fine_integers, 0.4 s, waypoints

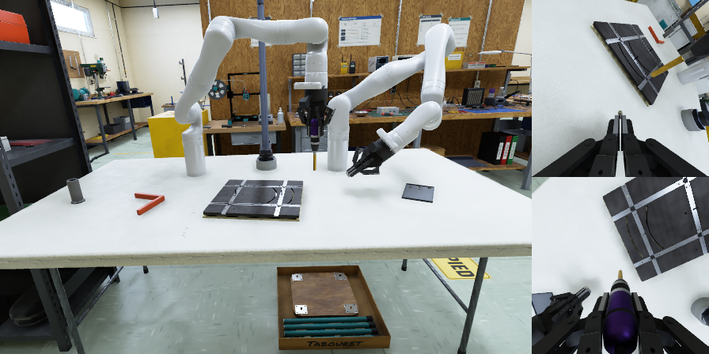R 356 185 242, 1 -1 -100, -56 -83 0, 31. L 359 322 88, 0 -80 -61, -66 -46 60, 2. Camera 1373 41 430, -94 -3 -33, -2 100 -4
35605,18480,24224,29988,-9240,118,3086,35890,32229,8837,21067,-7907,3949,163

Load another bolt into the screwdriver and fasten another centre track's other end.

35601,18499,24319,29979,-9237,119,2109,35790,27540,8766,17227,-11427,7537,0
